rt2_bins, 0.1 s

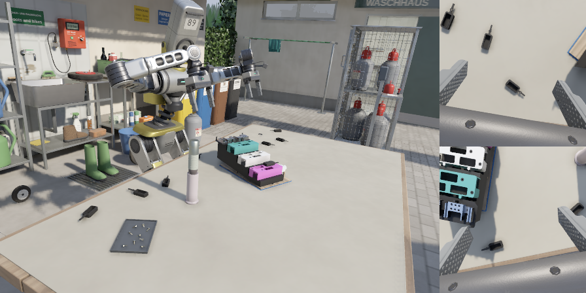R 406 -206 288, 33 3 -94, 10 -100 0, 110. L 363 275 288, 35 3 -94, 9 -100 0, 110. Base. Camera 1162 -1132 526, -55 77 -32, 80 60 7

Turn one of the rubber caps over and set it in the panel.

0 127 127 128 128 128 128 0 129 127 128 128 128 128 0 143 128 136
